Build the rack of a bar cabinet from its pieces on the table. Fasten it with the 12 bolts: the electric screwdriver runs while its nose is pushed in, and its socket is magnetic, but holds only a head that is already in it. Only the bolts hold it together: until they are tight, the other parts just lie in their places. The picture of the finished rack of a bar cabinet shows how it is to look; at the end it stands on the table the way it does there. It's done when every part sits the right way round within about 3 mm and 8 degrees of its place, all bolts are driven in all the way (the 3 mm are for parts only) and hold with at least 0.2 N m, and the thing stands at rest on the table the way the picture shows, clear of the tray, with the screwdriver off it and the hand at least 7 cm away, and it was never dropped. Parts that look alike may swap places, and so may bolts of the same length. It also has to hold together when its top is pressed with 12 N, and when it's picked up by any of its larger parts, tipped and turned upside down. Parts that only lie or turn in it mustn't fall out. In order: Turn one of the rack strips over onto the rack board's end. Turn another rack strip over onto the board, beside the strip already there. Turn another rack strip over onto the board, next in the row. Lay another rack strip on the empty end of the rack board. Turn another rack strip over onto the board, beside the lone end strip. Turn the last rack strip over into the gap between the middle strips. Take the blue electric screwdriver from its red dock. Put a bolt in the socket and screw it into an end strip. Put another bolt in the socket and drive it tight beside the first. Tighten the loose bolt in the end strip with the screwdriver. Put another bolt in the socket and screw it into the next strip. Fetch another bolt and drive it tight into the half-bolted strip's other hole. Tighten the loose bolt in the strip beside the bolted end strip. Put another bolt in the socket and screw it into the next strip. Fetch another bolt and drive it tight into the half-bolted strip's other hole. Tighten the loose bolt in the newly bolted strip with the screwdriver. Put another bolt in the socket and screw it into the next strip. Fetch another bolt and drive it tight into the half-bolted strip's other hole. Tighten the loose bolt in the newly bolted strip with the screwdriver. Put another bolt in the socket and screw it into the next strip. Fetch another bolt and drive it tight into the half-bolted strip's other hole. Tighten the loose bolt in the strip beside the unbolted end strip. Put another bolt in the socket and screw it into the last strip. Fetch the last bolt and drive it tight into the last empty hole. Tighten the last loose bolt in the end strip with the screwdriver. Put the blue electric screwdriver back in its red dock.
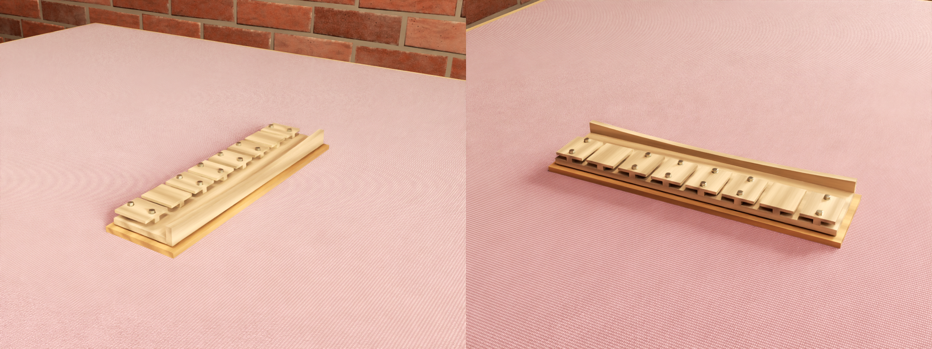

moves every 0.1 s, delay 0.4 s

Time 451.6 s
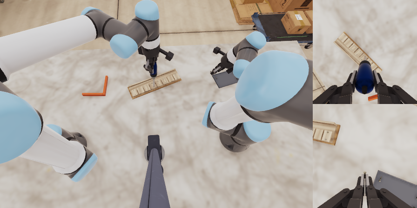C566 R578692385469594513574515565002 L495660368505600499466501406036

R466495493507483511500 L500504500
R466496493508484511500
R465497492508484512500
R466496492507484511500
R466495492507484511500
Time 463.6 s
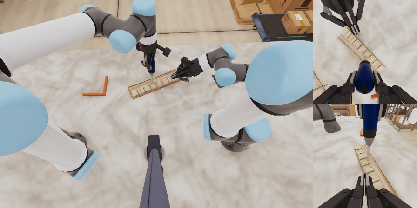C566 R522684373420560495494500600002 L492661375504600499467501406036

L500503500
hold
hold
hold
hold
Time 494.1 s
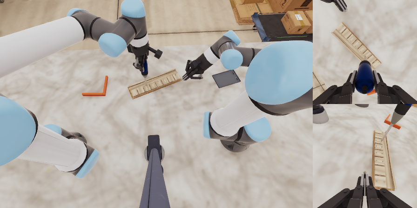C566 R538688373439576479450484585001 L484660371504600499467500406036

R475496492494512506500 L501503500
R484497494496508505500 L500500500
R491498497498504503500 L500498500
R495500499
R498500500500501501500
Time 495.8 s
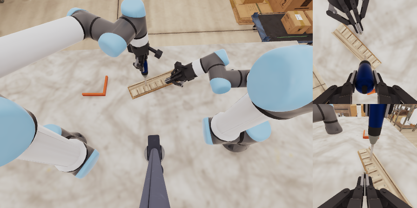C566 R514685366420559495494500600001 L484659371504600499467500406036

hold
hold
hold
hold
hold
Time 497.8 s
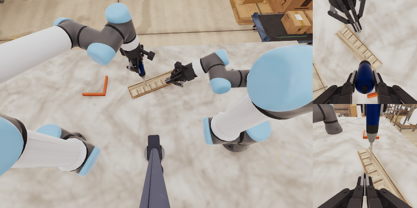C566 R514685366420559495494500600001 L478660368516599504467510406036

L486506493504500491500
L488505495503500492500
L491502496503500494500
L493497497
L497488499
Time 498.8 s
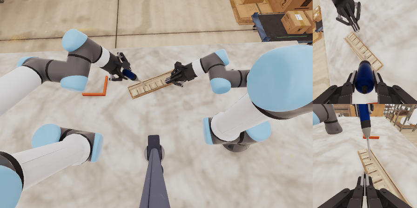C566 R514685366420559495494500600001 L464663362545588518474532409036

L528472504494501496500
L526478503495501496500
L522488502497501497500
L513498501
L507502501
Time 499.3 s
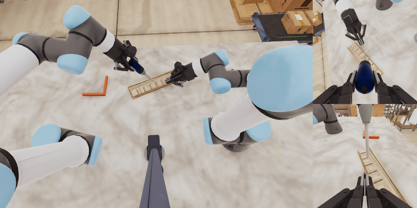C566 R514685366420560495494500600001 L476646363550586507472523407036

L502502500500500499500
L500500500
hold
hold
hold
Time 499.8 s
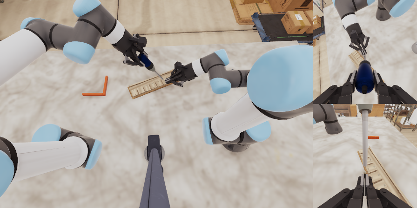C566 R514685366420559495494500600001 L485641364552585502472520406036

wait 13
L500500500
L502503500
L505505500
R500499500 L504504500
L502502500
L501501500500500500500
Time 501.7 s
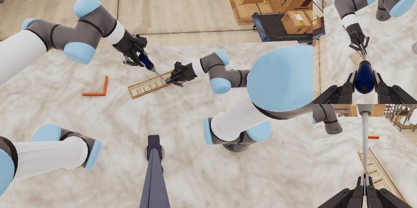C566 R514685366420559495494500600001 L486641364553585502472520406036

L501501500
L501502500
L502504500
L503505500
L503505500
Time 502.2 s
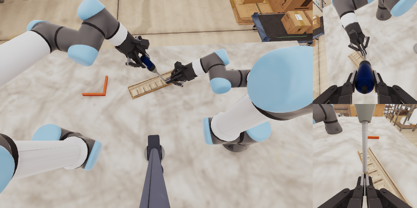C566 R514685366420560495494500600001 L487643364552585502472519406036

L503505500
hold
hold
hold
L499499500
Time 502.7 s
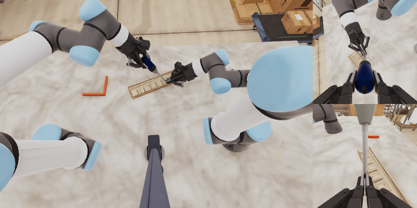C566 R514685366420560495494500600002 L488644364552585502472519406036

L498497500
hold
hold
hold
hold
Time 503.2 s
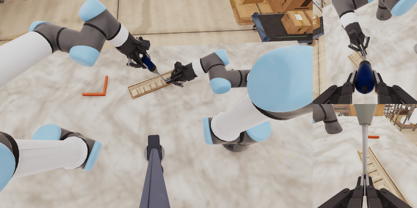C566 R514685366420560495494500600002 L488644364553585502472519406036

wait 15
R500500500500500500514
R500500500500500500504
L500499500
R503498500
R506496500 L499499500
R508495501 L497500500
R511495502 L495500500
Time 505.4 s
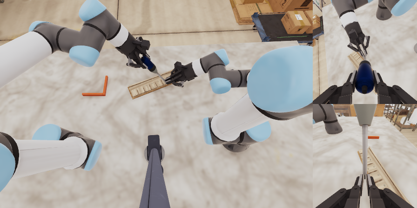C566 R514685366420560495494500600010 L488644364552585502472519406036

R521496504499502498500 L493501499500500501500
R532497507497505496500 L492502499500500504500
R542501511495510493500 L494501500500500508500
R547504513494514490500 L497500500499500512500
R549504514492516488500 L501501499499500516500
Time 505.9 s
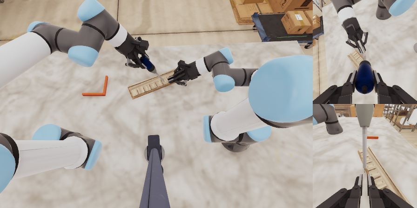C566 R519682366420560495494500600010 L486645364552585502472519406036

R551504515491518487500 L503502499499500518500
R551505515490519486500 L504504500499500518500
R551505515490520486500 L504508500500500518500
R552506515490522485500 L504512500500500515500
R552507514490522484500 L504513501499500510500
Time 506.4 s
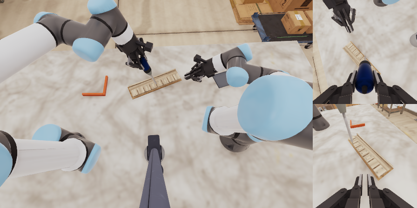C566 R543683373430571506519510598010 L485646364532595501468511406036

R552507514489522484500 L502513500499500505500
R551507514489522484500 L501510500
R551508514490522484500 L500507500
R552508514490522485500 L500505500
R553508515491521486500
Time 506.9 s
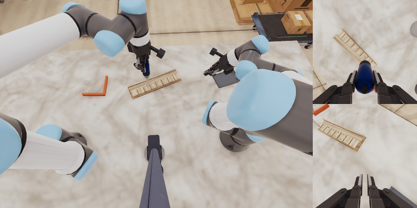C566 R572686381455588514558517580010 L486652364505600499467501406036

R552509515491519486500
R549512514492517487500
R547516512493516488500
R536523509495512491500
R521528505497507494500
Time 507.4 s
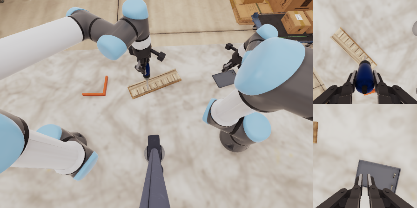C566 R600691389483598508587511547010 L486655364505600499467501406036

R510524503
R503517501
R500508500
hold
hold
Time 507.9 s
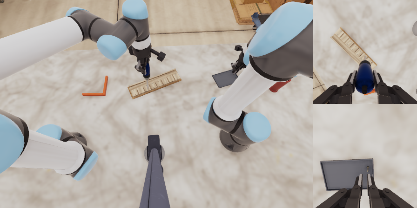C566 R618700394498600500596502527010 L486655364505600499467501406036

hold
hold
hold
hold
hold
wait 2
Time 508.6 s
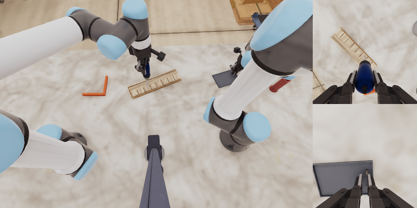C566 R619705394500600500596500527010 L486655364505600499467501406036

hold
hold
hold
hold
hold
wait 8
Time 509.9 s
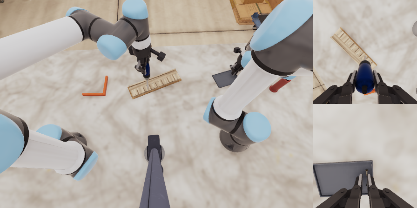C566 R619705394500600500596500527010 L486655364505600499467501406036

hold
R501501501
R501502501 L499501500
R501503501 L499502500
R500503501 L499501500
L499500500
R499502500 L500500500
L500501500
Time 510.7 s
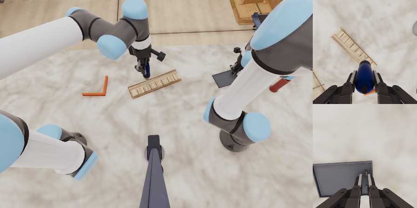C566 R619705394500600500596500527010 L486656364505600499467501406036

R499502500
hold
R500501500
R500501500
hold
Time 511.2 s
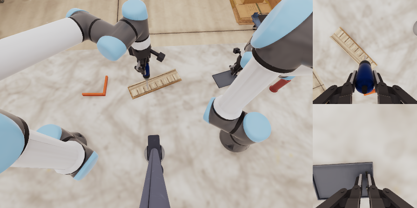C566 R619707395500600500596500527010 L486656364505600499467501406036

R500501500
R500501500
R500501500
hold
hold
hold
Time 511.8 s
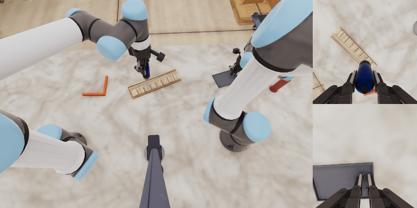C566 R618707395500600500596500527010 L486656364505600499467501406036

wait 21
R500501500500500500495
R500501500500500500495 L501500500
R500501500500500500495 L502500500
L502499500
hold
L500498501
hold
L500500500
hold
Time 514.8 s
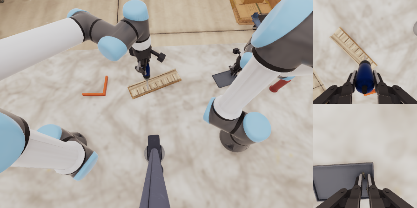C566 R618707395500600500596500527005 L487657364505600499467501406036

hold
L499499500
hold
L500499500
hold
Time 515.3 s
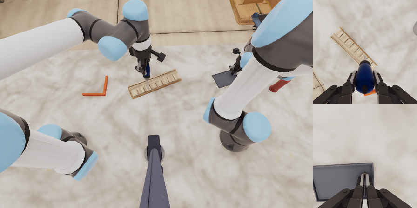C566 R618707395500600500596500527002 L487657364505600499467501406036

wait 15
L500500500
L500501500
L500502500
L500502501
L500502501
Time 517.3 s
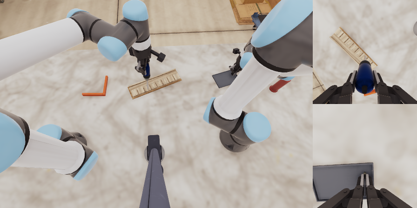C566 R618707395500600500596500527002 L486657364505600499467501406036

hold
L500500500
L500501500
hold
hold
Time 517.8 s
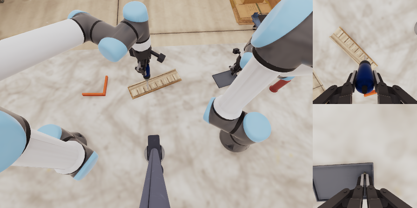C566 R618707395500600500596500527002 L486658364505600499467501406036

hold
hold
hold
hold
hold
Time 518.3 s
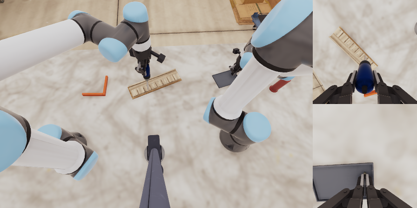C566 R618707395500600500596500527002 L486658364505600499467501406036

hold
hold
hold
hold
hold
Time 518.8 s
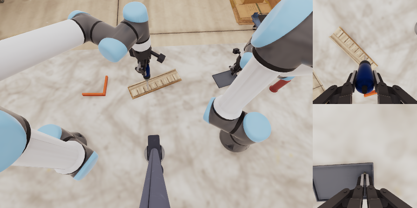C566 R618707395500600500596500527002 L486658364505600499467501406036

hold
hold
hold
hold
hold
hold
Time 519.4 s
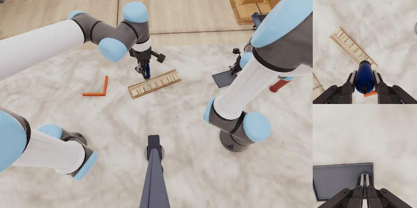C566 R618707395500600500596500527002 L486658364505600499467501406036

hold
L499500499
L498500499
hold
L500500500
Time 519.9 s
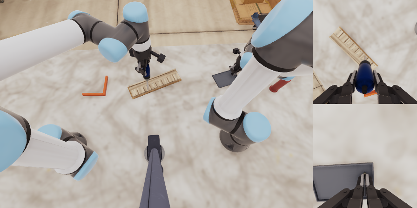C566 R618707395500600500596500527002 L486658364505600499467501406036

hold
hold
hold
hold
hold
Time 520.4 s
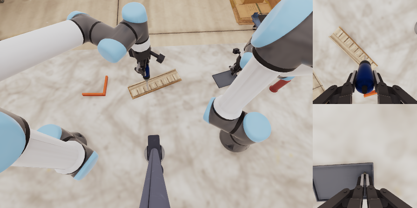C566 R618707395500600500596500527002 L486659364505600499467501406036

hold
hold
hold
hold
hold
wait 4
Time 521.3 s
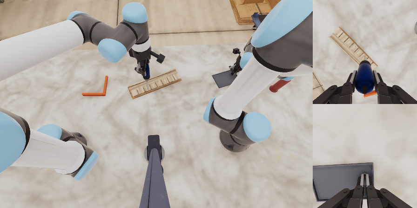C566 R618707395500600500596500527002 L486659364505600499467501406036

hold
hold
hold
hold
hold
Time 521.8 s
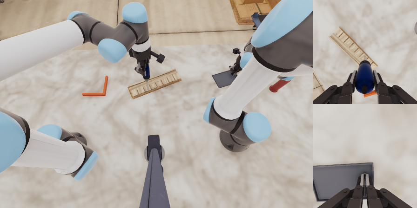C566 R618707395500600500596500527002 L486659364505600499467501406036

hold
hold
hold
hold
hold
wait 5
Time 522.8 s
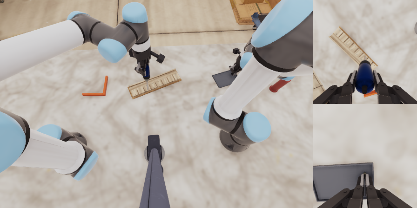C566 R618707395500600500596500527002 L486659364505600499467501406036

hold
hold
hold
hold
hold
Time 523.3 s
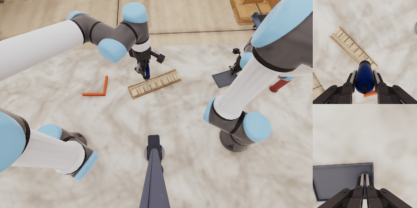C566 R618707395500600500596500527002 L486659364505600499467501406036

hold
hold
hold
hold
hold
hold
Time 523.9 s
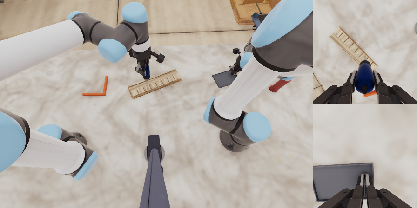C566 R618707395500600500596500527002 L486659364505600499467501406036

hold
hold
hold
hold
hold
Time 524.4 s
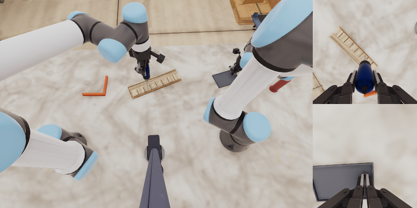C566 R618707395500600500596500527002 L486659364505600499467501406036

hold
hold
hold
hold
hold
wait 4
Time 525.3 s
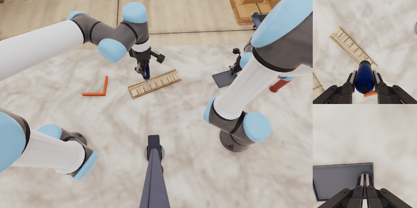C566 R618707395500600500596500527002 L486659364505600499467501406036

hold
hold
hold
hold
hold
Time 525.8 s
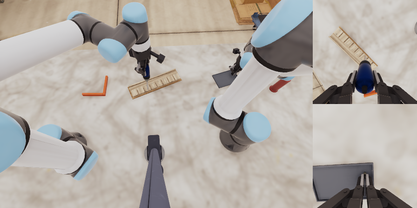C566 R618707395500600500596500527002 L486659364505600499467501406036

hold
hold
hold
hold
hold
hold
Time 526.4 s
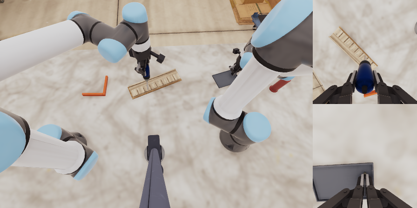C566 R618707395500600500596500527002 L486659364505600499467501406036

hold
hold
hold
hold
hold
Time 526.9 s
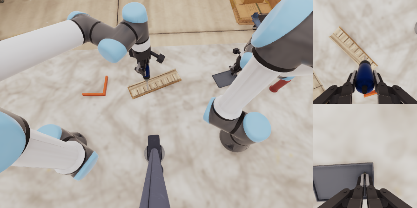C566 R618707395500600500596500527002 L486659364505600499467501406036

hold
hold
hold
hold
hold
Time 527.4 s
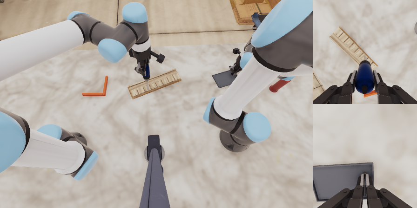C566 R618707395500600500596500527002 L486659364505600499467501406036

hold
hold
hold
hold
hold
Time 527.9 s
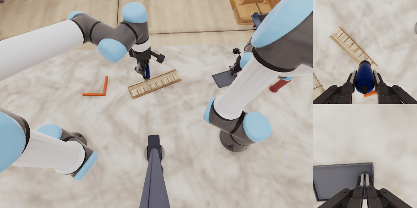C566 R618707395500600500596500527002 L486659364505600499467501406036

hold
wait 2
L500501501
L500501502
L500500502
hold
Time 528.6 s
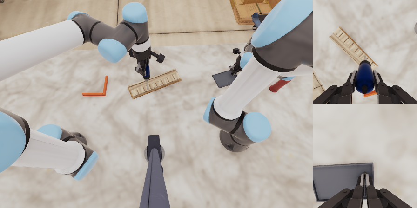C566 R618707395500600500596500527002 L486659364505600499467501406036

hold
L500499501
L500500500
hold
L500501499
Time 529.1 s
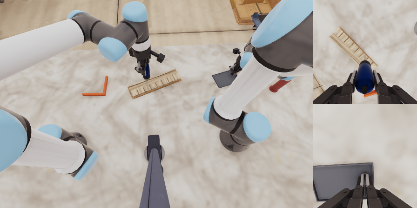C566 R618707395500600500596500527002 L486659365505600499467500406036

L500501500
hold
hold
hold
hold
